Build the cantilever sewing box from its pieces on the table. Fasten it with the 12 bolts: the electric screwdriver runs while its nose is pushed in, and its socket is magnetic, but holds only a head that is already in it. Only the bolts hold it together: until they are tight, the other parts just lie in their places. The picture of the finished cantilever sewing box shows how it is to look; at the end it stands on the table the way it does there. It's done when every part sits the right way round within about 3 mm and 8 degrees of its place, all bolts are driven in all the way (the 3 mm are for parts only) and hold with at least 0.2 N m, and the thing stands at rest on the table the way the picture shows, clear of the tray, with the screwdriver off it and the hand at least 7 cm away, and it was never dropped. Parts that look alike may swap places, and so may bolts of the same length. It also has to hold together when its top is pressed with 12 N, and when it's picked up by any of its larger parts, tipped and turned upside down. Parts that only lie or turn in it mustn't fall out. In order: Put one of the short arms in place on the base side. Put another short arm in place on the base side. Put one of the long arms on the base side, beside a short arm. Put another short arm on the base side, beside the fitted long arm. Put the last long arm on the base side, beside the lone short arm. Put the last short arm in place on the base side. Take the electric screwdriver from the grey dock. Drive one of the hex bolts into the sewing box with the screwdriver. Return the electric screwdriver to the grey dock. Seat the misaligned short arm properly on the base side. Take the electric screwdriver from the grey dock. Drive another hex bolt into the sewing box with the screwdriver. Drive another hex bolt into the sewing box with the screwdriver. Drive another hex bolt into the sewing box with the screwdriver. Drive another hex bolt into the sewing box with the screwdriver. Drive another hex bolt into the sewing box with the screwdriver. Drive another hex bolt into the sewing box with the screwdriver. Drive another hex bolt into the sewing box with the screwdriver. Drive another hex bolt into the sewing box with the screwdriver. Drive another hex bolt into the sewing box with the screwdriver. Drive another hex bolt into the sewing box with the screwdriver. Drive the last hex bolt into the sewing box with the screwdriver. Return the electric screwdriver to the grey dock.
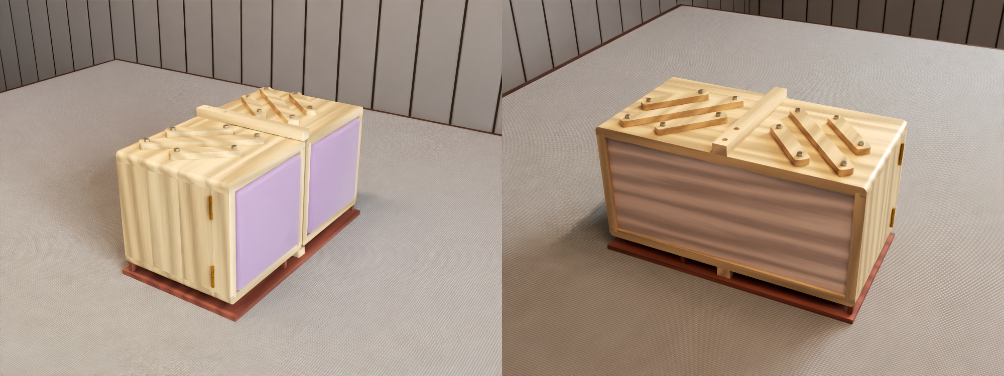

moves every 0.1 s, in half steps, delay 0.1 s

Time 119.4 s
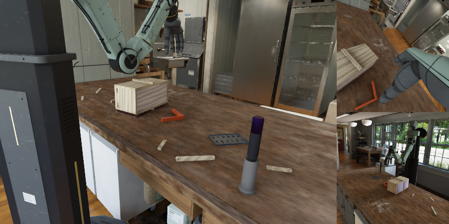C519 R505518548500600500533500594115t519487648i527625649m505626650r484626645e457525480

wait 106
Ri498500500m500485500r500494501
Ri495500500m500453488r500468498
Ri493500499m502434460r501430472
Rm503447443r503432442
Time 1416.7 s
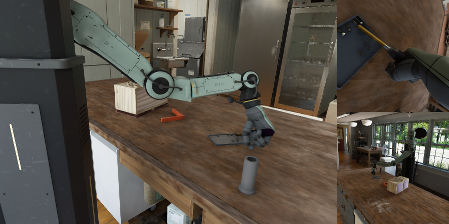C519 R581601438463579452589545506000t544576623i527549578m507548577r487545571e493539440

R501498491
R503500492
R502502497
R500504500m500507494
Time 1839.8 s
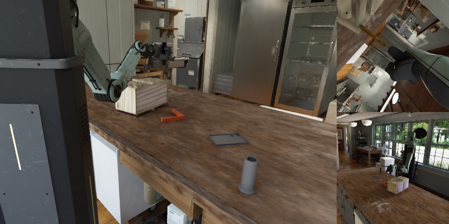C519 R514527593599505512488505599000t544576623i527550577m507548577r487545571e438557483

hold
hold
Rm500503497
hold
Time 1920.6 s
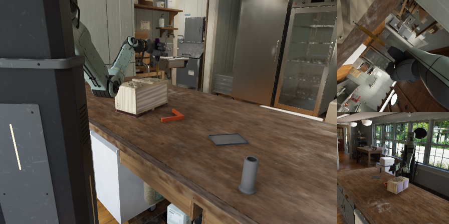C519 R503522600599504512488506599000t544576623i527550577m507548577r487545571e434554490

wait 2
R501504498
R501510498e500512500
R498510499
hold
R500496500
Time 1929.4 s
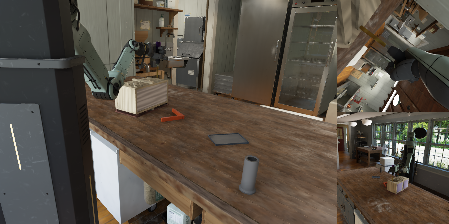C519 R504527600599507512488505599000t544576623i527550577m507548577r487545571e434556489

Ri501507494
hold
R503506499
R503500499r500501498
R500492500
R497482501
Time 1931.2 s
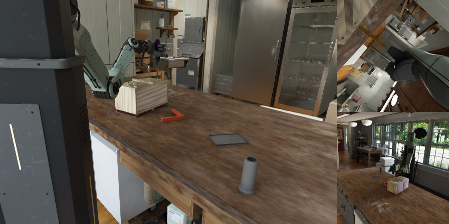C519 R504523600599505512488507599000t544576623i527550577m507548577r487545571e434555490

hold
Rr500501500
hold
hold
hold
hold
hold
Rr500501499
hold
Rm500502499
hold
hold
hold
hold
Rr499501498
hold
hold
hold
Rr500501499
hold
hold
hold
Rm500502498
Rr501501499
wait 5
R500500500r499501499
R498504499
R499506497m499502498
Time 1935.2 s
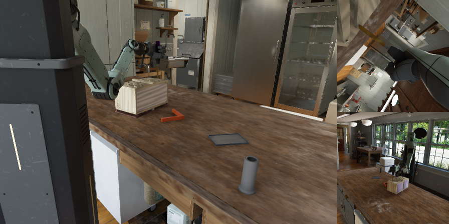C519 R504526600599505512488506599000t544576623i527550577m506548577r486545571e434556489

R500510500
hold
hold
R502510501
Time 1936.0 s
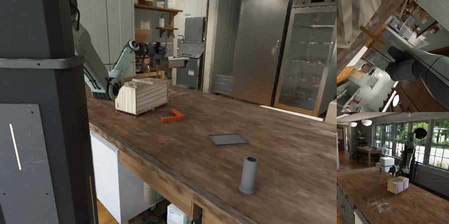C519 R504528600599507512487506599000t544576623i527550577m507548577r487545571e434556489

R500504500
R500502500m499501498
Rr499501498
R501506498
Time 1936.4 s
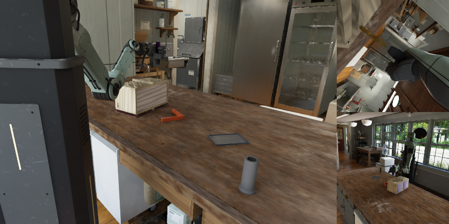C519 R504527600599507513487506599000t544576623i527550577m507548577r487545571e434556489

R503512499m500502498
R504514500
hold
R503508499
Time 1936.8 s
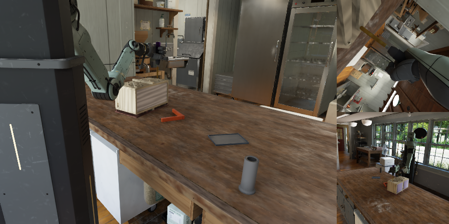C519 R504528600599507512487506599000t544576623i527550577m507548577r486545571e434556489

R500504500
R500502500
R500502500
R500506500
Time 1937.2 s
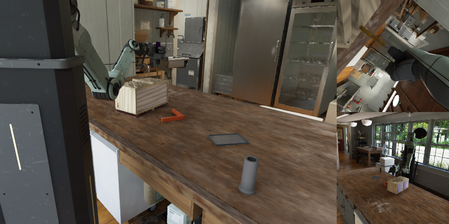C519 R504527600599507512487506599000t544576623i527550577m507548577r486545571e434556489

R503512499r500501499
R504514500m501502498
R504512500
R503510499
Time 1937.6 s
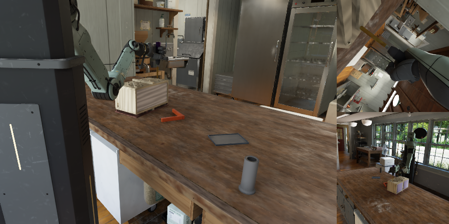C519 R504527600599507512487506599000t544576623i527550577m507548578r486545571e434556489

R502504501
R499500502
Rm500502498
R501506498
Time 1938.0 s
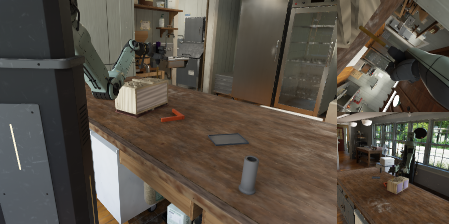C519 R504527600599507512487506599000t544576623i527550577m507548577r487545571e434556489

R503512499
R504514500
Rm499502498
R503508499
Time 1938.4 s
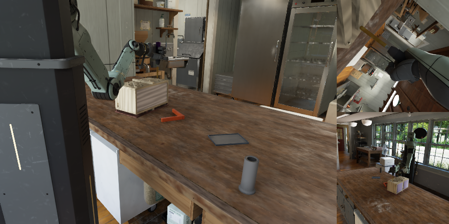C519 R504527600599507512487506599000t544576623i527550577m507548578r486545571e434556489

R500504500
R500502500
R500502500
R500506500
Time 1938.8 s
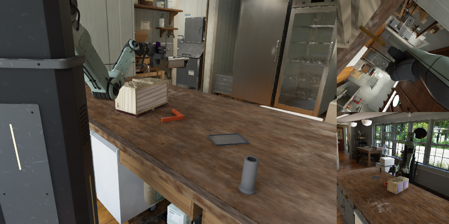C519 R504527600599507512487506599000t544576623i527550577m507548577r487545571e434556489

R503512499
R504516500m501502498r501501498
hold
hold
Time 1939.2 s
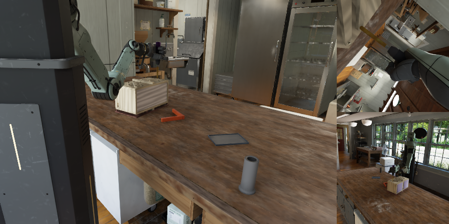C519 R504528600599507512487506599000t544576623i527550577m507548578r487545571e434556489

hold
hold
Ri500506493r499501499
hold
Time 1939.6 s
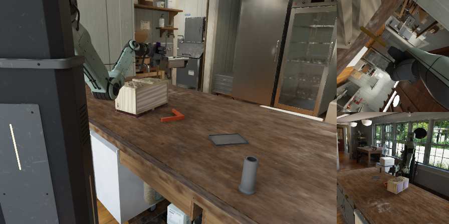C519 R504528600599507512487506599000t544576623i527550577m507548577r487545571e434556489

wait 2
R503508499m499502498
R503506499i501507493
R501500498
R498492499
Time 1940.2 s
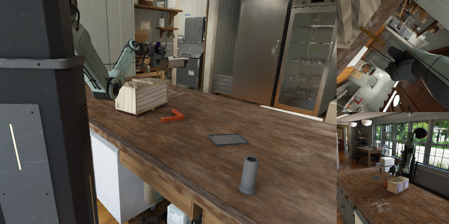C519 R505528600599508512487505599000t544576623i527550577m507548577r486545571e434556489

R497486501
R496480500
R494474499
Ri501507494m501502498
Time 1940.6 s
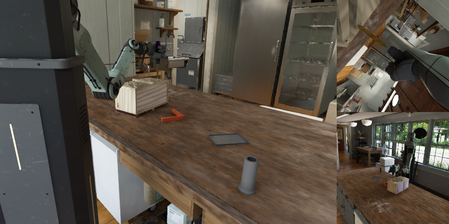C519 R504525600599506512488506599000t544576623i527550577m507548577r486545571e434556489

hold
hold
hold
hold
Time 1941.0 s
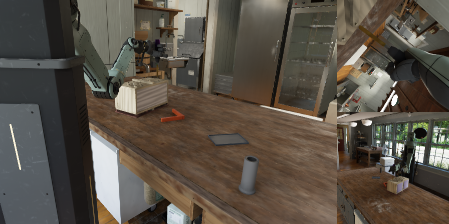C519 R504524600599505512488507599000t544576623i527550577m507548577r486545571e434555490

hold
hold
Rm500503498r501501498
hold
hold
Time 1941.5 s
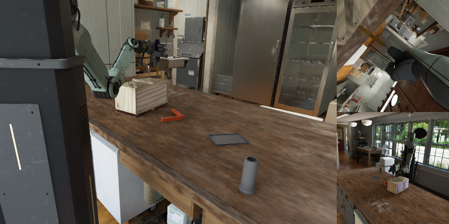C519 R504524600599505512488507599000t544576623i527550577m507548577r487545570e434555490

hold
Rm499503498
Rr499501499
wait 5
Rm500502497
hold
hold
hold
Rm501503498
hold
Rr500502499
hold
hold
hold
hold
Rm499502498
hold
hold
Rr500501498
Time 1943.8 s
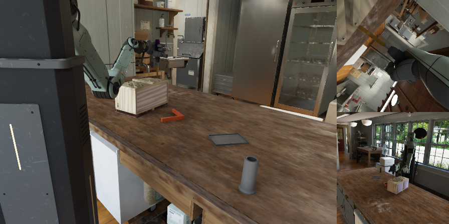C519 R503524600599505512488507599000t544576623i527550577m507548577r487545571e434555490

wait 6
Rm501502498
hold
R500500500
R500504500
R498506499
R498506499
R501506498
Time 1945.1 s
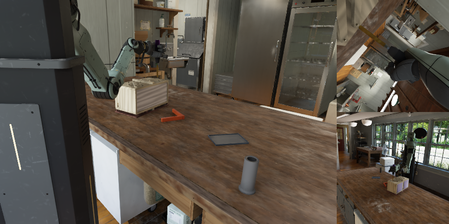C519 R503525600599505512488507599000t544576623i527550577m507548577r487545571e434556490

R503506499m499502498
R503504499
R504504498
R504506498
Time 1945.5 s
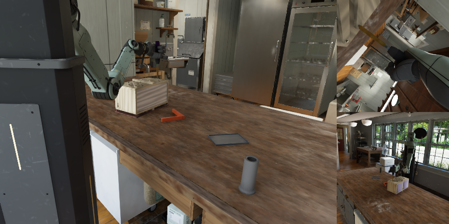C519 R504526600599505512488507599000t544576623i527550577m507548577r487545571e434556489

hold
R500508500r499501499
R499510502
hold
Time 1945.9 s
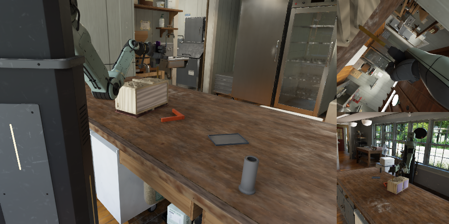C519 R504526600599506512488506599000t544576623i527550577m507548577r487545571e434556489

Rr500501499
R500510500m501503498
R502516501
R503518502
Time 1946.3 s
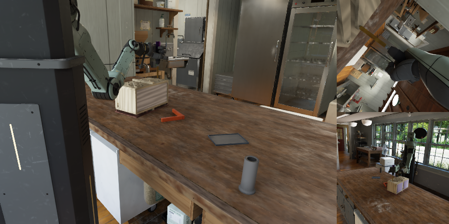C519 R504527600599506512488506599000t544576623i527550577m507548577r486545571e434556489

hold
R503508499r501501499
R501502498m500502497
R500502500
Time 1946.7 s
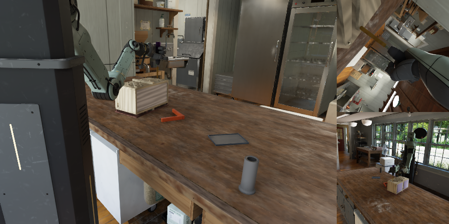C519 R504527600599507513487506599000t544576623i527550577m507549578r487545571e434556489

Rr500501498
R501506498
R503512499
R503514499i500506493
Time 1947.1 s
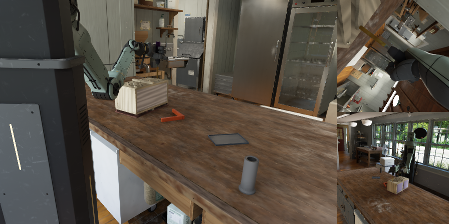C519 R504527600599507512487506599000t544576623i527550577m507548577r487545571e434556489

R503512499m499502497
R503508499
R503504499
R500502500
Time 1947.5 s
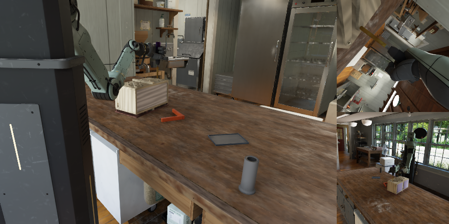C519 R504527600599507512487505599000t544576623i527550577m507548577r487545571e434557489

Rr499501498
R501506498i501507493
R504510498
R506512499m501503498
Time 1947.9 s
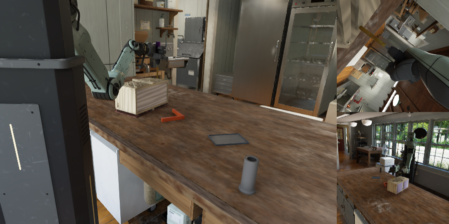C519 R504527600599507512488505599000t544576623i527550577m506548577r486545571e434556489

hold
R503508499
R503502499r500502498
R500500500
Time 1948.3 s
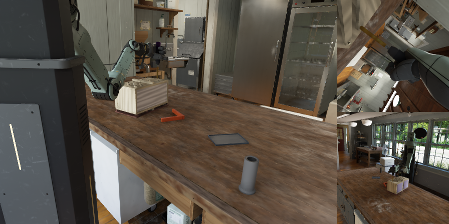C519 R504527600599507512487505599000t544576623i527550577m507548577r486545571e434557488

hold
R503506499
R504512500r501502498
R506514499
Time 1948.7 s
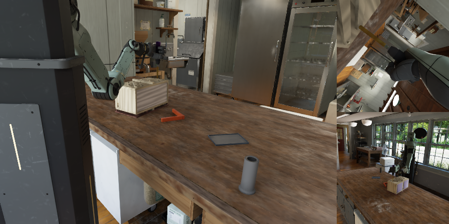C519 R504527600599507512488505599000t544576623i527550577m507548577r486545571e434556489

hold
R503506499
R502502501m499502497
R500502500
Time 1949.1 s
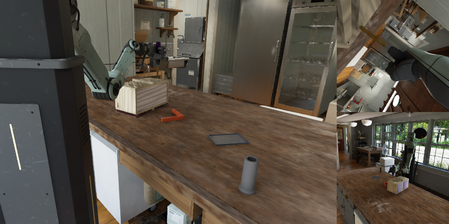C519 R504527600599507512487505599000t544576623i527550577m507548577r487545571e434556489

Rr499501498
R503506499i501507494
R506512499m500503497
R506514499
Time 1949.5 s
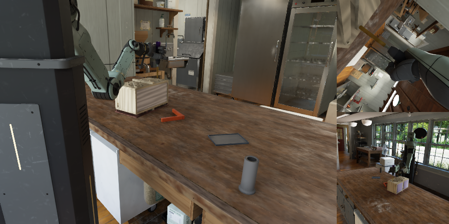C519 R504527600599507512488506599000t544576623i527550577m506548577r486545571e434556489

hold
hold
hold
Rm501503497
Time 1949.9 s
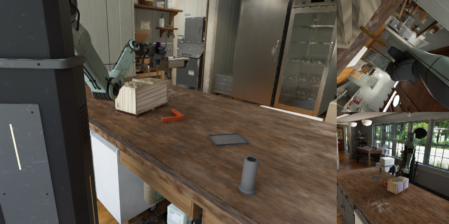C519 R505528600599508512487505599000t544576623i527550577m507548577r486545571e434556489

hold
hold
hold
hold
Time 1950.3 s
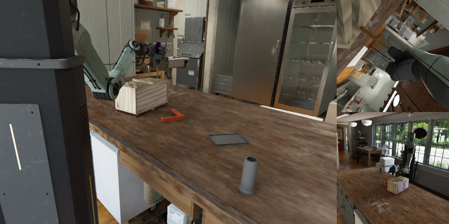C519 R505528600599508512487505599000t544576623i527550577m507548577r486545571e434556489

R503506499
R503500499m500503497r501502498
R500490500
R496480500
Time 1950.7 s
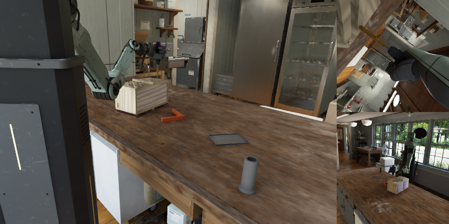C519 R505527600599508512488506599000t544576623i527550577m507548577r487545571e434556489

R494474499
R495480497
Rr499502498
Ri501506493m499503497
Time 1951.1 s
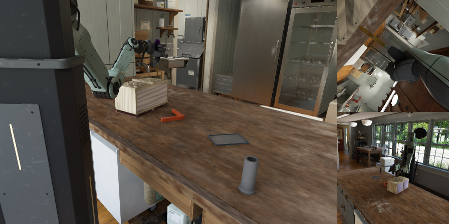C519 R504523600599505512488507599000t544576623i527550577m507548577r487545571e434555490

hold
hold
hold
hold
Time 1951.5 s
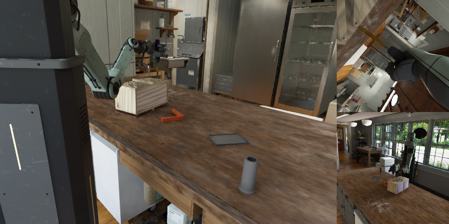C519 R504524600599505512488507599000t544576623i527550577m507548577r487545571e434556490

Rm500503497
hold
hold
hold
hold
hold
hold
Ri501507494m501503497
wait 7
Rm499503497
hold
Ri500507493
Rr500501498
hold
hold
hold
hold
hold
hold
Rm501503498
hold
Ri501507494
Rr500502499
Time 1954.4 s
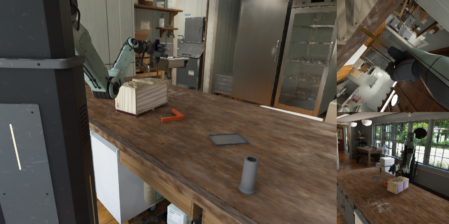C519 R504524600599505512488507599000t544576623i527550577m507548577r487545571e434556490

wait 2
R489496498
R474490496m499503497
R458490495r500501498
R448494493
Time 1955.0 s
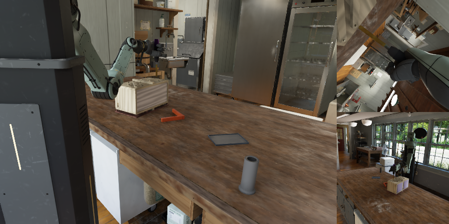C519 R501523599599505512488507599000t544576623i527550577m507548578r487545571e433556490

R445498494
R455504493
R470504495
R488502497i501507493
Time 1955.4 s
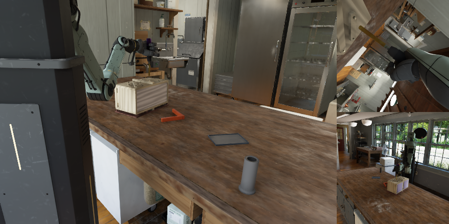C519 R490523598599505512487507599000t544576623i527550577m507548577r487545571e427558488

hold
R500498500501500503500
Rm501503497
hold
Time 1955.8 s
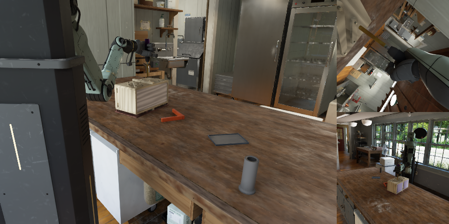C519 R488523598599505512488506599000t544576623i527550577m507548577r487545571e427558488

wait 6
Rm499503497
hold
Rr500501498
hold
hold
hold
Rr500502498
hold
hold
hold
Rm501504497
hold
hold
hold
Rr499502498
hold
hold
Rm499503497
hold
hold
hold
hold
hold
Rr500501498
hold
hold
hold
Rm501503497r501502498
hold
hold
hold
R499502502
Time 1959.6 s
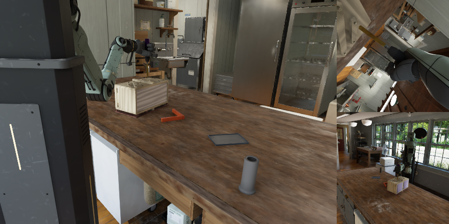C519 R488523598599506512488506599000t544576623i527550577m507548577r487545571e427558488

R499506502499500502500r499501498
R499508502
R500506500m499503498
R500504500
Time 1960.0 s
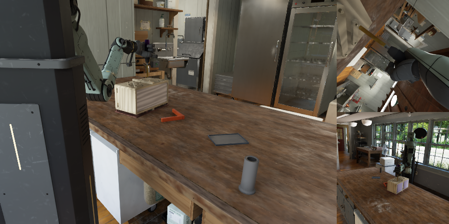C519 R488525598599506512488507599000t544576623i527550577m507548577r487545571e427558488

R500504500
R500506500
R503504499r500502499
R503504499
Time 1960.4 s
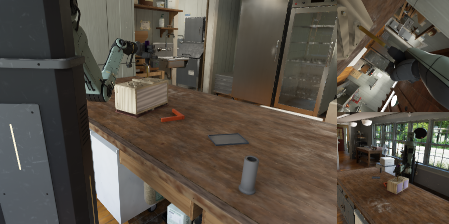C519 R488526599599506512488507599000t544576623i527550577m507548577r486545571e426558488

R503506499
hold
R502508501
R502510501m501503497
